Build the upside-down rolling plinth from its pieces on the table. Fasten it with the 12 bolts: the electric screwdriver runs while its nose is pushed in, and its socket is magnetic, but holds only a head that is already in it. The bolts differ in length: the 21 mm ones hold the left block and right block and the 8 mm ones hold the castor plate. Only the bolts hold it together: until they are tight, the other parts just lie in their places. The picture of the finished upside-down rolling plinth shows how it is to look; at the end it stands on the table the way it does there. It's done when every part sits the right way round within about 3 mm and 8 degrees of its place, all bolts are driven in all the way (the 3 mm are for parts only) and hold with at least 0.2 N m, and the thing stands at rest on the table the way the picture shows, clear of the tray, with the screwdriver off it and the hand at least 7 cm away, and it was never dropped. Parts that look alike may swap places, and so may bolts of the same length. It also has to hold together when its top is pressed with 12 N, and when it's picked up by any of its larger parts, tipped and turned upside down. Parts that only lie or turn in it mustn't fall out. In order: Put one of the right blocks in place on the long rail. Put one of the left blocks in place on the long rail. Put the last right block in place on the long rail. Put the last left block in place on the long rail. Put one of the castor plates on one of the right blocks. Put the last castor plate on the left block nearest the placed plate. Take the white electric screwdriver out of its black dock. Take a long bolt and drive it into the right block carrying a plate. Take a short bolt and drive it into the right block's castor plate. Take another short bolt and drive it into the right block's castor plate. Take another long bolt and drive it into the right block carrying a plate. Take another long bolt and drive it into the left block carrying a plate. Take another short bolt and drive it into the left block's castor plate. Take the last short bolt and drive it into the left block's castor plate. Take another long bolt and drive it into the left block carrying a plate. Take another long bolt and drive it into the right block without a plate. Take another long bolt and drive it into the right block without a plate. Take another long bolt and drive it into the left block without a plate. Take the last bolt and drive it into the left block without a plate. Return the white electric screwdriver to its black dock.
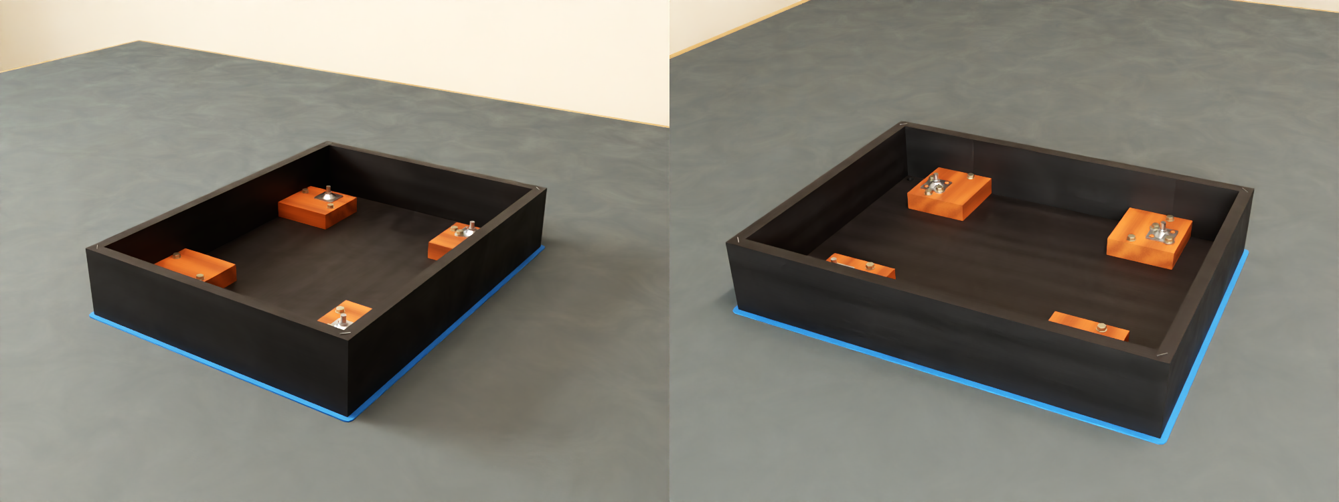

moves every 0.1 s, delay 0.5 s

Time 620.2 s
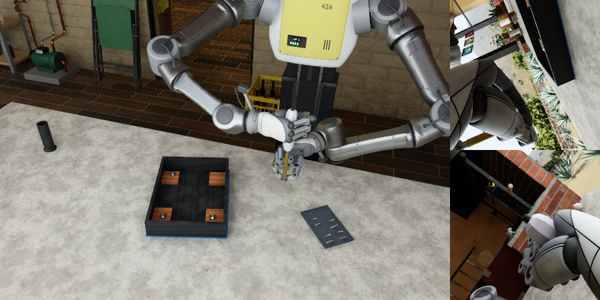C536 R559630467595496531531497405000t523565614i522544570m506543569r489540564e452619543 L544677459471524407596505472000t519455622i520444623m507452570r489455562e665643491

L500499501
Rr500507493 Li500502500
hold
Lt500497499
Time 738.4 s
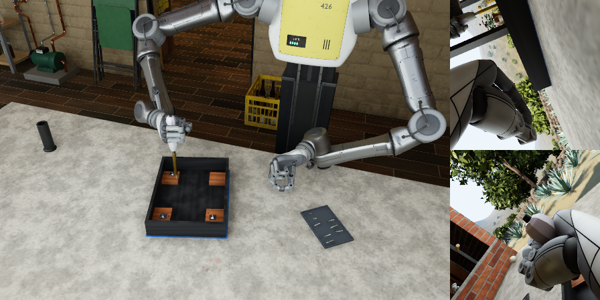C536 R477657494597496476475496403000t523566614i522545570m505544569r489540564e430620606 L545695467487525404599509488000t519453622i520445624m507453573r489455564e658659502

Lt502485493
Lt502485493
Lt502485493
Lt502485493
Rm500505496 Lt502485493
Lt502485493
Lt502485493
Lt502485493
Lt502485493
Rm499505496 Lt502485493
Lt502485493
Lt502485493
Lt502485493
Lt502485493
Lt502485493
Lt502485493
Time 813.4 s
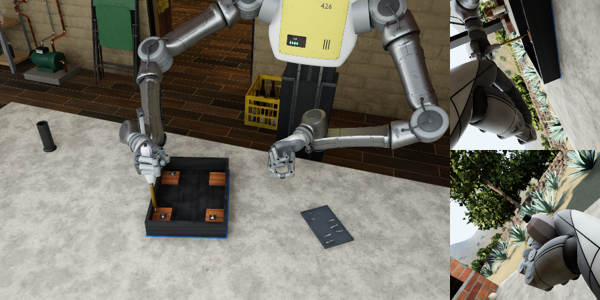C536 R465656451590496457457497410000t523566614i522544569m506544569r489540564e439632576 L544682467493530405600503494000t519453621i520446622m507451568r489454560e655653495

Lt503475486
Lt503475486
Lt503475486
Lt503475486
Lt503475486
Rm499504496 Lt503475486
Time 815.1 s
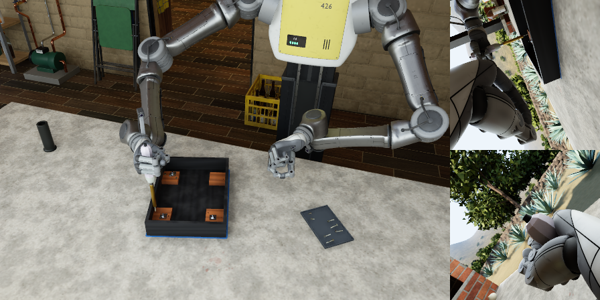C536 R465656451590496457457497410000t523566614i522545569m506544569r489540564e439632576 L544682467493530405600503494000t519453621i520446622m507451568r489454560e655653495

Lt503475486
Lt503475486
Lt503475486
Lt503475486
Lt503475486
Rm499504496 Lt503475486
Lt503475486
Lt503475486
Lt503475486
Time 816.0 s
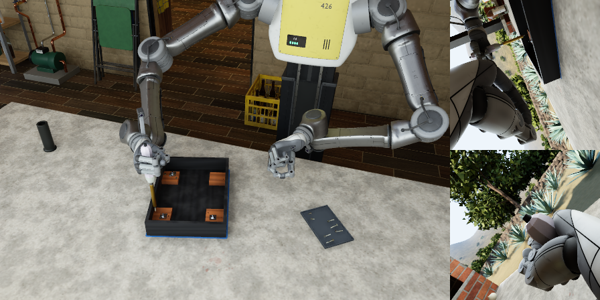C536 R465656451590496457457497410000t523566614i522545569m506544569r489540564e439632576 L544682467493530405600503494000t519453621i520446622m507451568r489454560e655653495

Lt503475486
R501499501m500504496 Lt503475486
R501500502 Lt503475486
R502500502 Lt503475486
R502500501 Lt503475486
R502501501 Lt503475486
R502501501m501504496 Lt503475486
Lt503475486
Lt503475486
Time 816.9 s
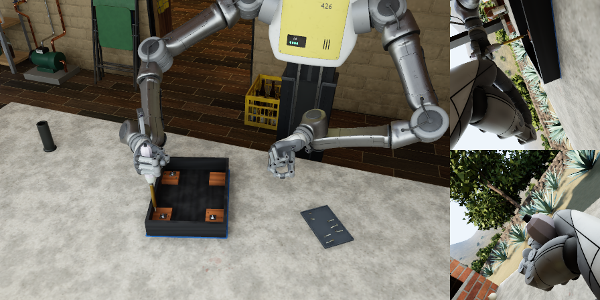C536 R464656451590496457457497410000t523566614i522545569m505544569r489540564e439632576 L544682467493530405600503494000t519453621i520446622m507451568r489454560e655653495

Lt503475486
Lt503475486
Ri500506493 Lt503475486
Rm500504496 Lt503475486
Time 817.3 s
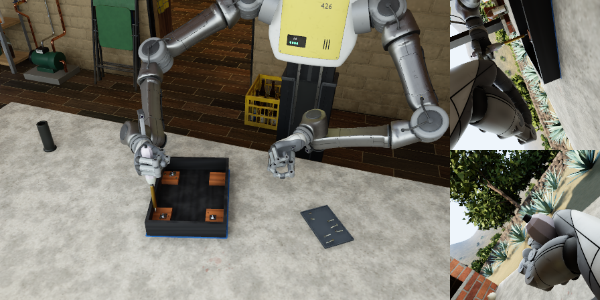C536 R465657451590496457457497410000t523566614i522545569m506544569r489540564e439633576 L544682467493530405600503494000t519453621i520446622m507451568r489454560e655653495

Lt503475486
Lt503475486
Lt503475486
Lt503475486
Lt503475486
Rm499504496 Lt503475486
Lt503475486
Lt503475486
Lt503475486
Lt503475486
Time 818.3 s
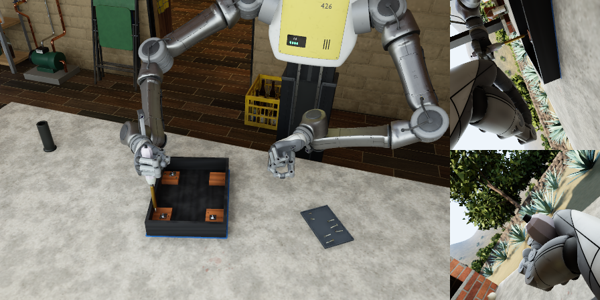C536 R465657451590496457457497410000t523566614i522545569m506544569r489540564e439632576 L544682467493530405600503494000t519453621i520446622m507451568r489454560e655653495

Lt503475486
Rm501504496 Lt503475486
Ri501506494 Lt503475486
Lt503475486
Lt503475486
Lt503475486
Lt503475486
Lt503475486
Lt503475486
Lt503475486
Lt503475486
Lt503475486
Rm499504496 Lt503475486
Lt503475486
Lt503475486
Lt503475486
Rm500504496 Lt503475486
Lt503475486
Lt503475486
Lt503475486
Rm501504496 Lt503475486
Lt503475486
Lt503475486
Lt503475486
Lt503475486
Lt503475486
Lt503475486
Rm500504496 Lt503475486
Lt503475486
Lt503475486
Lt503475486
Lt503475486
Lt503475486
Rm499504496 Lt503475486
Lt503475486
Lt503475486
Lt503475486
Lt503475486
Rm500504496 Lt503475486
Lt503475486
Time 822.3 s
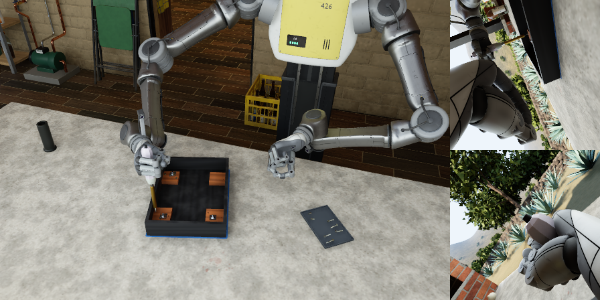C536 R465657451590496457457497410000t523566614i522544569m506544569r489540564e439632576 L544682467493530405600503494000t519453621i520446622m507451568r489454560e655653495

Ri501506493 Lt503475486
Rm501504496 Lt503475486
Lt503475486
Lt503475486
Lt503475486
Lt503475486
Lt503475486
Lt503475486
Lt503475486
Lt503475486
Lt503475486
Rm499504496 Lt503475486
Lt503475486
Lt503475486
Lt503475486
Lt503475486
L505497500503497500500t503475486
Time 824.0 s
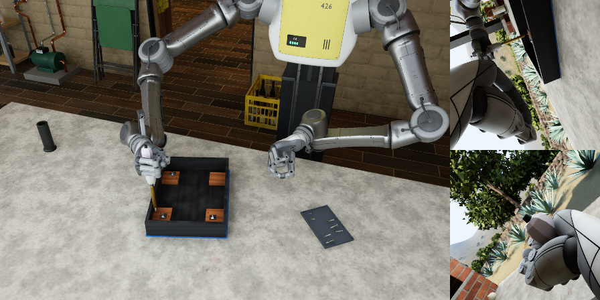C536 R465657451590496457457497410000t523566614i522544569m505544569r489540564e439632576 L544682467493530405600503494000t519453621i520446622m507451568r489454560e655653495

L513493498508491500500t503475486
Rm501504496 L522489495514486501500t502479490i504519488m500500499r500499499e503498499
L529487493518481502500t503476488i505521485
L532485491521478503500t502480490i503518488m500500499
L533484490521477504500t503477488i505520485e505497500
L534484489521477506500t502479490i504518488m500500501r500501501
L535484489520477508500t501490495i502509494m500501505r500502505
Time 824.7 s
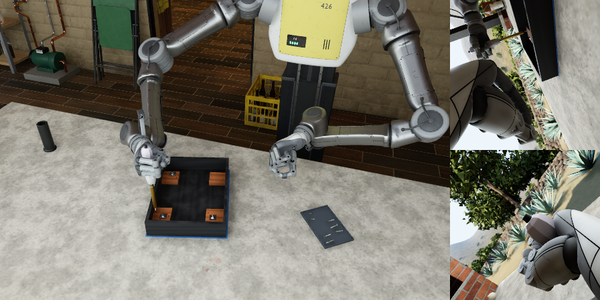C536 R465657451590496457457497410000t523566614i522544569m505544569r489540564e439633576 L548681466501537407600503502000t519453621i520446622m507451568r489454560e656652495

L535485489519477510500t500501500i500498500m500503507r500502507
Ri500507494 L536485488518477511500t499506501i499493501m499501508r500504508e514498503
R501498501 L536485488517477513500t499505501i498495501m499500507r500502507
Rm499504496 L537486489515478515500t499504501i499496501m500500506r500501505
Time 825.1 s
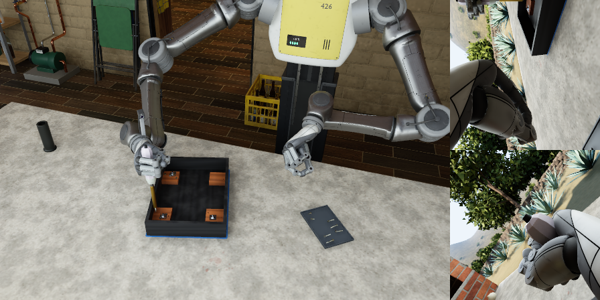C536 R465657451590496457457497410000t523566614i522544569m506544569r489540564e439632576 L562677462524563427594503533000t519453621i520446623m507451567r489453559e659651495

L535489490513477516500t499502500i499498500m500500502
L532493491511477517500m500500502
L526498493510476517500t500501500
L519504495509476516500t500501500
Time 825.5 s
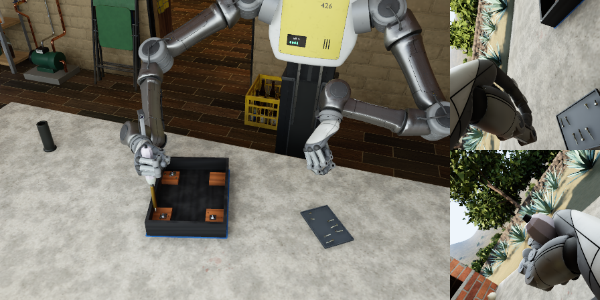C536 R465657451590496457457497410000t523566614i522545569m506544569r489540564e439632576 L575672459532583454580502559000t519455622i521443623m507453574r489456566e664651497

L507513497508476514500e492519516
L494524501506475512500
Rm501504496 L481532504504477509500
Ri501506493 L471535507502481505500
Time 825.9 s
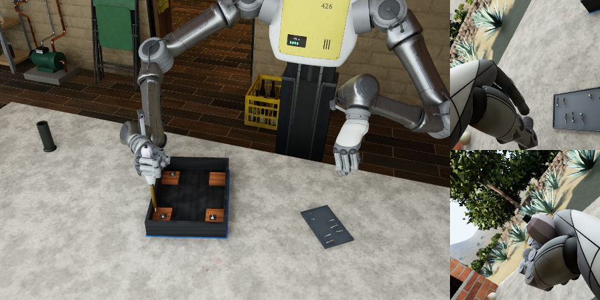C536 R465657451590496457457497410000t523566614i522545569m505544569r489540564e439632576 L590669456518597484552504585000t518460622i519439624m507453579r489457571e674655505

L465537508500484502500
L464537509499486501500e461519509
L469538508499488501500
L477538507499491501500
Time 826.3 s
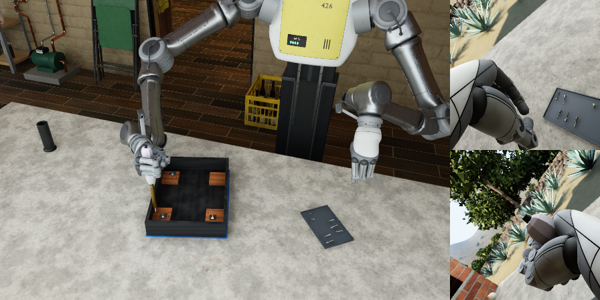C536 R465657451590496457457497410000t523566614i522545569m505544569r489540564e439632576 L591676456501600499518501598000t518460622i519438624m507453580r489457571e667665513

L486535505499494501500
L494528503
L500518502
Rm500504497 L502507500
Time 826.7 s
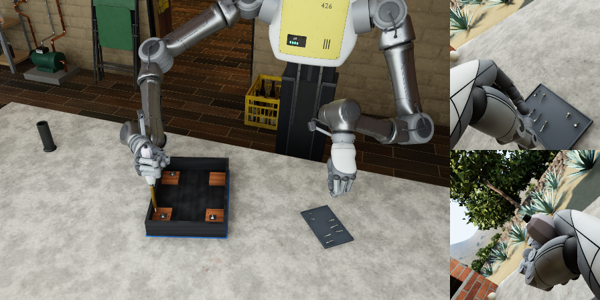C536 R465658451590496457457497410000t523566614i522545569m506544569r489540564e439633576 L576693459497600500494499600000t518460622i519438624m507453580r489457571e651673518

L501501500
hold
hold
hold
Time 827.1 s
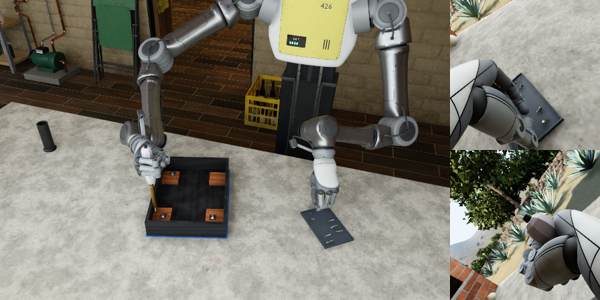C536 R465657451590496457457497410000t523566614i522545569m506544569r489540564e439633576 L570706460496600500487500599000t518460622i519438624m507453580r489457571e647677523

hold
Rm499504496
hold
Ri501506494
hold
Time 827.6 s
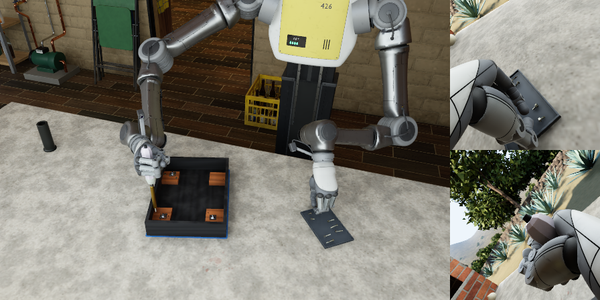C536 R465657451590496457457497410000t523566614i522545569m506544569r489540564e439633576 L570707460496600499487500599000t518460622i519438624m507453580r489457571e647677523

hold
hold
Rm500504496
hold
Rm501503496
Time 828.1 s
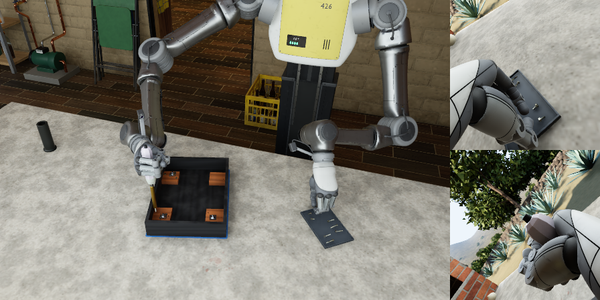C536 R465657451590496457457497410000t523566614i522545569m506543569r489540564e439633576 L570707460496600499487500599000t518460622i519438624m507453580r489457571e647677523

hold
hold
hold
Rm500504496
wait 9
Ri501506493m500504497
hold
hold
hold
hold
hold
hold
